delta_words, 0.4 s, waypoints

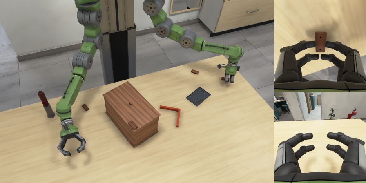R -308 1090 518, 33 26 -91, -94 1 -34, 33, tips 18 -25 131, 18 24 130, -18 25 131, -18 -24 130. L 643 1198 1125, 10 99 -3, 27 0 96, 19, tips 18 18 131, 18 -18 130, -18 -10 127, -18 9 127. Base. Camera 1988, 0 76 65, 100 0 0

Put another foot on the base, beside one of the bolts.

R up 31 open 1t500500500i500500501m500500500r500500500 L left 1 up 31 tipaway 0 close 14t500495498i500510495m500499500r500501500 B500500500
